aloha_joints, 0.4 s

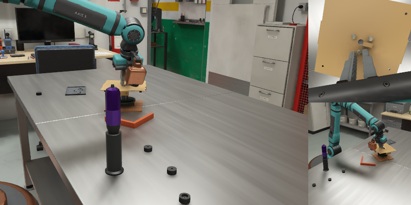R joints 8 3 107 20 72 81, 675 -13 112, 3 33 -94, 100 -9 0, 13. Base. Camera 155 -1115 398, 49 82 -29, 86 -51 2
[0.142, 0.059, 1.861, 0.358, 1.258, 1.405, 0.12, 0.000, 0.000, 0.000]

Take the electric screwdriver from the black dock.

[0.150, 0.037, 1.800, 0.336, 1.336, 1.431, 0.45, 0.000, 0.000, 0.000]
